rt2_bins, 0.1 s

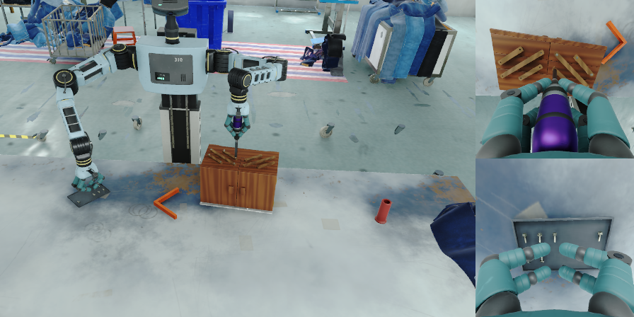R 501 -308 780, 2 3 -100, 74 -67 0, 10, tips 19 -13 109, 19 13 109, -19 13 109, -19 -13 109. L 477 308 1087, 0 0 -100, -1 -100 0, 9, tips 18 13 129, 19 -13 130, -19 -6 129, -19 6 130. Base. Camera 1777 289 1832, -83 2 -56, -1 100 5

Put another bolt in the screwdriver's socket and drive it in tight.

0 128 128 128 128 128 128 232 128 128 128 128 128 128 128 128 128 128 128 128 128 128 128 128 128 128 255 128 128 128 128 128 128 128 128 128 128 128 128 128 128 128
